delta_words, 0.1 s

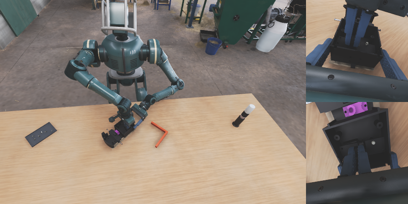R -115 815 496, 0 100 0, -71 0 70, 7. L -102 817 526, -63 31 -71, -75 0 67, 93. Base. Camera 863, 5 75 65, 100 -6 0

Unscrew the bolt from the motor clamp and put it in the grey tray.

R up 3 away 1 tipaway 0 close 7 L right 0 tipaway 0 close 10
